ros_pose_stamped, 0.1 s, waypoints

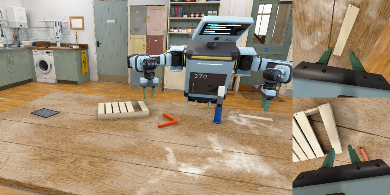R 468 -376 114, 1 -1 -100, -43 90 -1, 41. L 361 338 77, 0 0 -100, -100 1 0, 56. Base. Camera 1631 -119 491, -93 -22 -31, -23 97 2
right_pose: {position: {x: 0.4678, y: -0.3763, z: 0.1138}, orientation: {x: -0.221, y: 0.975, z: -0.004, w: 0.003}}
right_gripper: {position: 0.0412}
left_pose: {position: {x: 0.3610, y: 0.3384, z: 0.0768}, orientation: {x: 0.705, y: -0.710, z: 0.001, w: 0.002}}
left_gripper: {position: 0.0562}
base: {forward: 0.0000, left: 0.0000, turn_left: 0.000}

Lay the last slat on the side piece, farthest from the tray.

right_pose: {position: {x: 0.4597, y: -0.3311, z: 0.1233}, orientation: {x: -0.225, y: 0.974, z: 0.000, w: 0.001}}
left_pose: {position: {x: 0.3557, y: 0.3412, z: 0.0678}, orientation: {x: 0.668, y: -0.744, z: 0.000, w: 0.002}}
base: {forward: 0.0000, left: -0.0004, turn_left: 0.000}
